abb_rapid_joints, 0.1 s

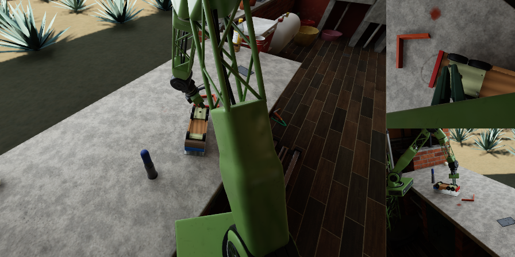R joints -12 36 122 -58 35 140, 732 26 108, 11 -48 -87, -97 -24 0, 6. Torso joints 580. Base. Head -8 48. Camera 18 184 740, 66 -9 -74, -14 -99 0
MoveAbsJ [-12.3,36.3,122.0,-57.5,35.4,140.2], vmax, fine, tool0;
g_MoveTo 5.8;
Set_torso [580.0];
Set_base [0.0,0.0,0.0];
Set_head [-7.9,48.0];

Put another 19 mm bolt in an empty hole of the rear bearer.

MoveAbsJ [-12.4,36.6,121.9,-57.9,35.4,140.6], vmax, fine, tool0;
g_MoveTo 0.0;
Set_head [-7.8,48.0];
